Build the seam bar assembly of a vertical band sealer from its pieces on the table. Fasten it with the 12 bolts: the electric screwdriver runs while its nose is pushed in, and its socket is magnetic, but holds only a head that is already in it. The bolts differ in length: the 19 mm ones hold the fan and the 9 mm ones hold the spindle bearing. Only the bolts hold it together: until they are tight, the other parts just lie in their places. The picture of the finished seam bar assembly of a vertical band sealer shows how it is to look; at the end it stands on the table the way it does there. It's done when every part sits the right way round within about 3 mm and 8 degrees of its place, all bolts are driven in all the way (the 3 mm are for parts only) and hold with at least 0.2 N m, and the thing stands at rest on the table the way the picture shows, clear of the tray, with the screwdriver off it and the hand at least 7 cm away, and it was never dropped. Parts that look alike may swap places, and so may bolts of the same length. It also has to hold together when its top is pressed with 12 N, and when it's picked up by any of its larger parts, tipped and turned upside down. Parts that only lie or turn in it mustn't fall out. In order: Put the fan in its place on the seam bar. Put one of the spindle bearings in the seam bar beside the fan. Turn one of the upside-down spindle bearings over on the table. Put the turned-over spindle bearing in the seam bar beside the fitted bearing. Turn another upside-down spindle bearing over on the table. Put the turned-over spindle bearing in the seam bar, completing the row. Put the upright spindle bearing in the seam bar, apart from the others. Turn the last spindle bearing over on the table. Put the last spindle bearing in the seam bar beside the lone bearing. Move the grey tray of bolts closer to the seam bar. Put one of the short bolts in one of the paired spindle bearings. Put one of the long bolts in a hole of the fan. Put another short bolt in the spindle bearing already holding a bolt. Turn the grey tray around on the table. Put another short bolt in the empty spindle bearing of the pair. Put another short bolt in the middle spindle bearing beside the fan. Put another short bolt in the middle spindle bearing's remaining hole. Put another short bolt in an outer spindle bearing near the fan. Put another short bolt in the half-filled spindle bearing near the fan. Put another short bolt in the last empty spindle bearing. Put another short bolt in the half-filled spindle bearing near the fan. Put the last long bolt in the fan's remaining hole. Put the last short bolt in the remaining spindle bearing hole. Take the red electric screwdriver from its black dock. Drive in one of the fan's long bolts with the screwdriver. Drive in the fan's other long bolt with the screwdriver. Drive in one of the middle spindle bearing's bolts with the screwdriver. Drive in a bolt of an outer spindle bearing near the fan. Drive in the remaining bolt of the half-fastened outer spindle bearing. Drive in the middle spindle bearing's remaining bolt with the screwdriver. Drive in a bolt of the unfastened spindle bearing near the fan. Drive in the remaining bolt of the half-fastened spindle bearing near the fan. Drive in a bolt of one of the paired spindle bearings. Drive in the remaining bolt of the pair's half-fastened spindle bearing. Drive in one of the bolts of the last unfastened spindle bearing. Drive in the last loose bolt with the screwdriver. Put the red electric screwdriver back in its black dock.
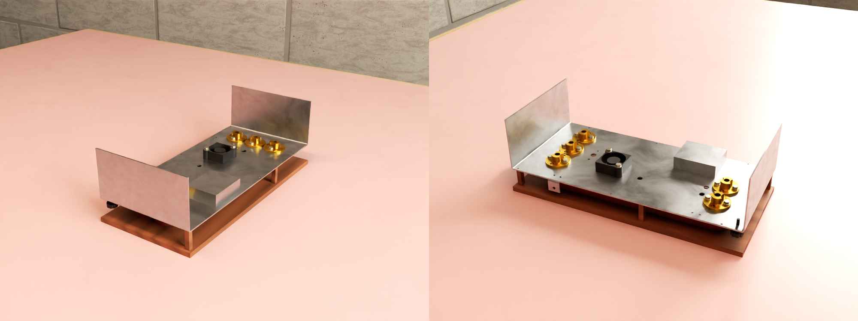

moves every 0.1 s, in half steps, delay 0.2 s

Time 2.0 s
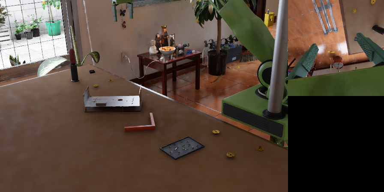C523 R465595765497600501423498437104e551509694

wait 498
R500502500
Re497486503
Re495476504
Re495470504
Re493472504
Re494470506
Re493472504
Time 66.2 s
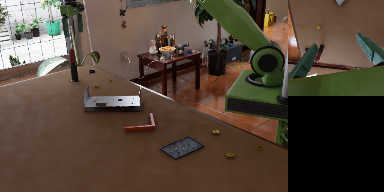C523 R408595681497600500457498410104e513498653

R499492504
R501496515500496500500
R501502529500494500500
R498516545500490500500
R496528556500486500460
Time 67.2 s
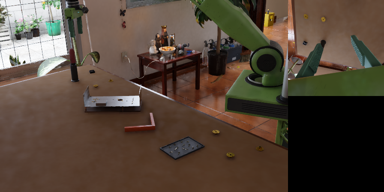C523 R407604703497600499474498404060e510506666

R497560585501480502500
R497562585501480502500
R499562583502480499500
R496562582502478499500
R497562579500478500500
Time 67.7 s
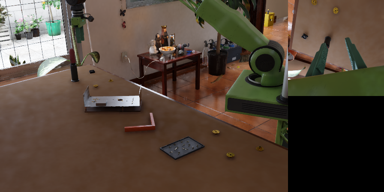C523 R407621726497600498492498400046e504518680

R499564578501480502500
R497566579501480502500
R499566577500480500500
R499566578500480500500
R500564574501480502500
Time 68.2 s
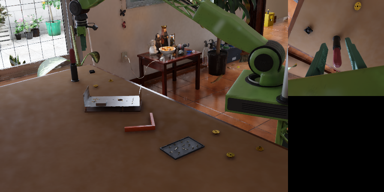C523 R406638747498600497512498401046e500534695

R499562572503480501500
R497566573502480499500
R497568573500480500500
R499570572500480500500
R499566566501482502500
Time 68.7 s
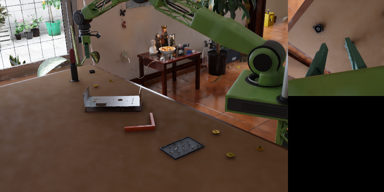C523 R406655767498600497530498405046e497554708

R498564556501484502500
R500554542500488500500
R500542523502492499500
R499528515
R498514507501498502500
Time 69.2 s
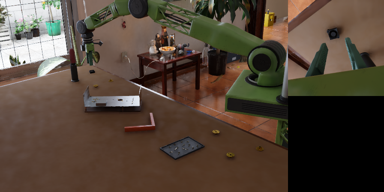C523 R406671779498600497542498410046e495572717

R499510503
hold
hold
hold
hold
hold
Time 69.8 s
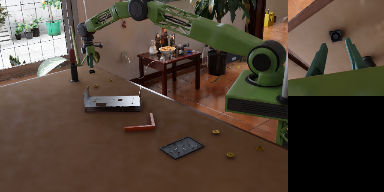C523 R406673780498600497543498410046e495574717

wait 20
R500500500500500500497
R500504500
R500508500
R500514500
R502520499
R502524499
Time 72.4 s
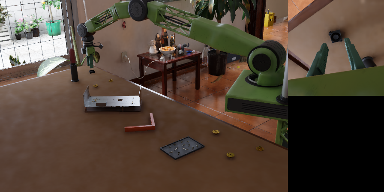C523 R406674780498600497543498410043e495574718

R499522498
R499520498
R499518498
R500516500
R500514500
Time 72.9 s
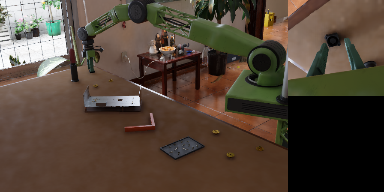C523 R406680780498600497543498410043e494577718

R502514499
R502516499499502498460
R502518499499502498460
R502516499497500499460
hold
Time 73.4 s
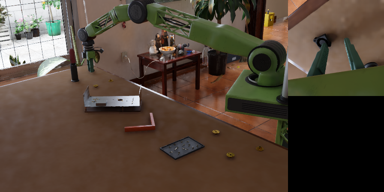C523 R406681780497600498542500409030e494577718

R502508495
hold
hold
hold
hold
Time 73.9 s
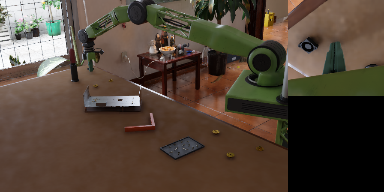C523 R406682780498600497543498410000e494578718

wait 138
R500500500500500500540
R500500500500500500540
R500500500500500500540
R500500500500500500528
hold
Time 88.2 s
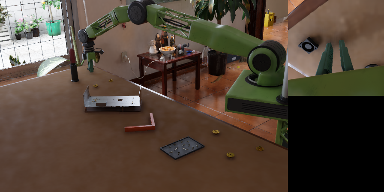C523 R406682780498600497543498410032e494578718

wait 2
R500498500
R500494500
R501488502
R501480502
R502466499
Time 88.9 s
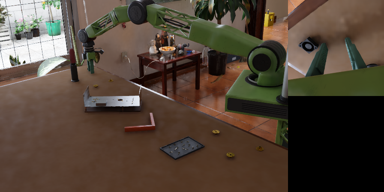C523 R406682780498600497543498410046e494578718

R502450499
R502434499
R500426500
R500418500
R499420503
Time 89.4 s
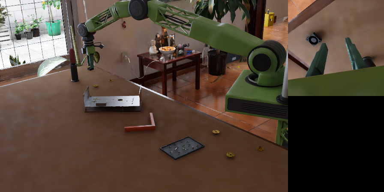C523 R406669780498600497543498410046e496569717

R499428503
R500440500
R500462500
R500478500
hold
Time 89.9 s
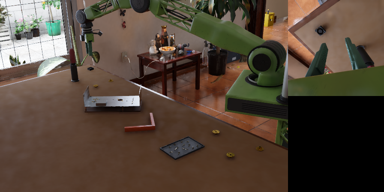C523 R406651780498600497543498410046e498562715

hold
hold
hold
hold
hold
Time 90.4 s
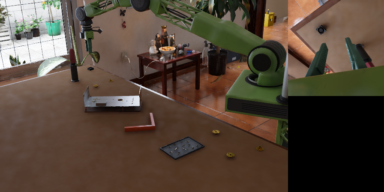C523 R406649780498600497543498410046e498561715

B502500501
B509496509
B520490520
B526488525
R497502499 B520490519
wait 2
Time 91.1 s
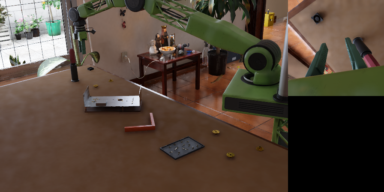C523 R391649773498600497548498412046e486561714

hold
hold
hold
hold
hold
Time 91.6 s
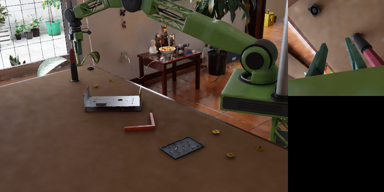C523 R391649773498600497548498412046e487561714

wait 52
R500498500
R500496500
R500494500
R501494502
R506498511500496500500
R512506521500492500500
R517520532500486500500
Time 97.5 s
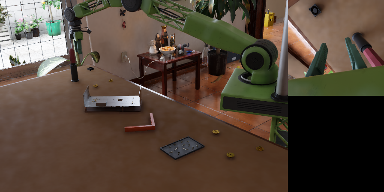C523 R391648774498600497549498413046e487561714

R522534541500482500500
R526546552500478500500
R530554562500476500500
R530562557500478500500
R527562548500480500500
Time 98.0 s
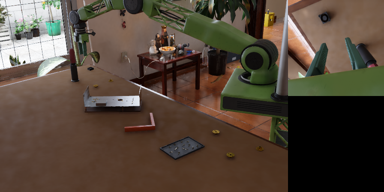C523 R397657786499600496563498423046e490567722

R520560535500486500500
R510562524500490500500
R504548511
R502536506502498499500
R501520502
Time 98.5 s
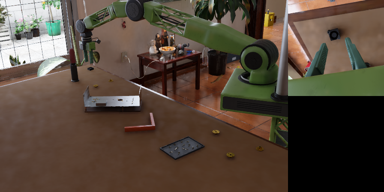C523 R402673794499600496572498431046e490578728

R500512500
hold
hold
hold
hold
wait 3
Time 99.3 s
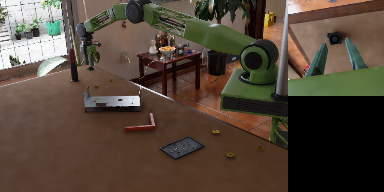C523 R402676794499600497572498431046e490579729

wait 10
R500500500500500500497
R498504501
R498508501
R500514500
R500516500
R500518500
R500518500500502500500
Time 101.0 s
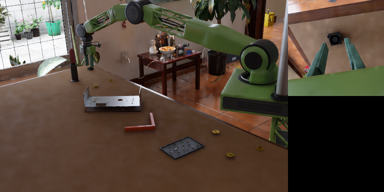C523 R402678794499600497572498431043e490581729

R500514500
R500512500
R500508500
R500506500
R500504500501500502460
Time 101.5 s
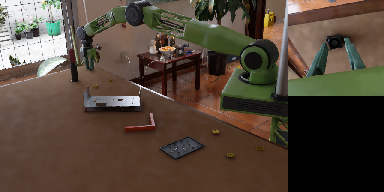C523 R402682794499600497572498430043e489583729

R500502500500500500460
R501498502500500500460
R500500500500500500490
R500500500500500500490
R500500500500500500490
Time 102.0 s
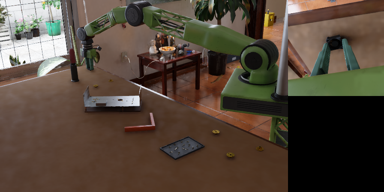C523 R402682795499600497572498430031e489583729

hold
hold
hold
hold
hold
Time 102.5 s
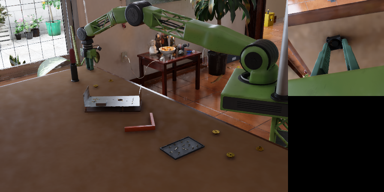C523 R402682795499600497572498430031e490583729

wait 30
R500498500
R500496500
R500492500
R504486492500498500500
R508480480500496500500
R515476463500494500500
R522474448500492500500
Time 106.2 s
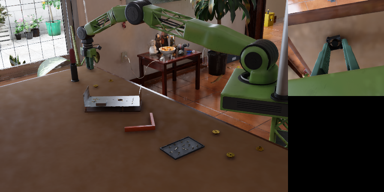C523 R403679793499600497573499431031e490578728

R529470431500490500500
R534470419500488500500
R535476412497488499500
R537478409497488499500
R539480409499488498500
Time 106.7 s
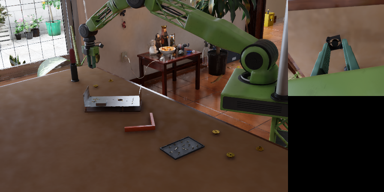C523 R410673774499600497579499438031e493553718

R540478408499486498500
R541480410499486498500
R540480408499486498500
R538482407500486500500
R538482407498486501500
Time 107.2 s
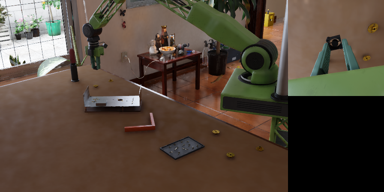C523 R420668750500600497586499449031e497532704

R538484407497488499500
R540482406499488498500
R539480404499486498500
R541480404499486498500
R541484404499486498500
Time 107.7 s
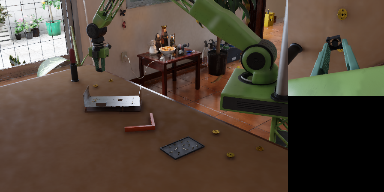C523 R430663725500600497591499460031e501516690

R544484405498486501500
R542486407498488501500
R540488408499488498500
R538492407499486498500
R539492404500486500500
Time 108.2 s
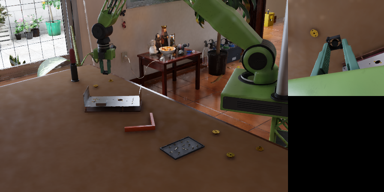C523 R441659699500600497596499471031e505504675

R539492404500488500500
R537494405499488498500
R535494406497486499500
R535494406498486501500
R536496407500488500500
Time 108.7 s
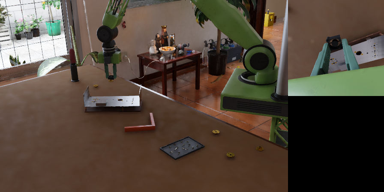C523 R451657674501600497599499483031e508496659

R537500409499488498500
R534498419499488498500
R532498432500490500500
R523498450498492501500
R514500466
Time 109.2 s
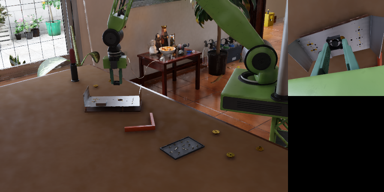C523 R460656652501600497600499494031e511491644

R508500480499498498500
hold
hold
hold
hold
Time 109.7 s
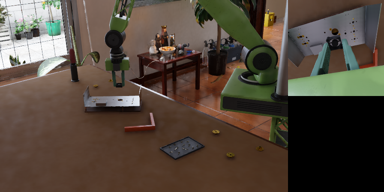C523 R462656647502600497600498496031e511490641

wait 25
R500504500
R500508500
R500514500
R500522500
R500534500
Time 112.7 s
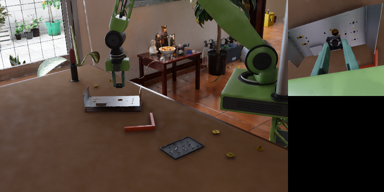C523 R462658647502600497600498496031e510492641

R500542500
R500544500
R500542500
R500536500
R500526500
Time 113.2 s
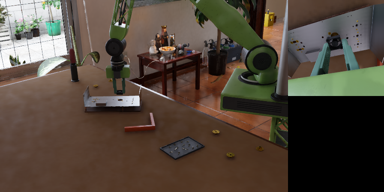C523 R462668647502600497600498496031e502499642

R500516500
R498508501
R498502501
hold
hold
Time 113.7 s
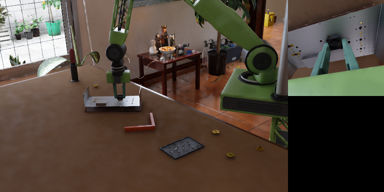C523 R462673647502600497600498496031e500502642

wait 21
R500502500
R500506500498498501500
R500508500
R500508500
R499508498
R499508498
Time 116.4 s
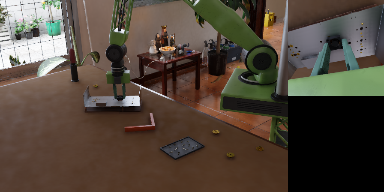C523 R462674647502600496600498497031e499503643

hold
R500502500
hold
R500502500
hold
hold
